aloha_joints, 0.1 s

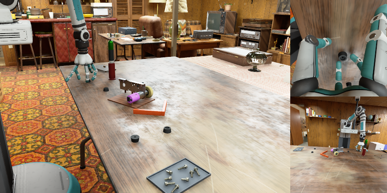R joints -30 50 119 0 11 80, 417 208 18, 0 0 -100, 64 -77 0, 72, tips 0 -44 146, 111 -36 131, 26 35 147, -25 35 147, -111 -36 131. Torso joints 755. Base. Camera 178 -1259 437, 37 86 -35, 92 -39 0
[-0.527, 0.870, 2.075, 0.001, 0.196, 1.398, 0.45, 0.000, -0.044, 0.146, 0.111, -0.036, 0.131, 0.026, 0.035, 0.147, -0.025, 0.035, 0.147, -0.111, -0.036, 0.131, 0.755, 0.000, 0.000, 0.000]

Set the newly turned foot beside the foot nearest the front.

[-0.491, 0.870, 2.068, -0.005, 0.203, 1.369, 0.45, 0.000, -0.043, 0.146, 0.113, -0.037, 0.128, 0.026, 0.036, 0.147, -0.025, 0.035, 0.147, -0.113, -0.037, 0.129, 0.755, 0.000, 0.000, 0.000]
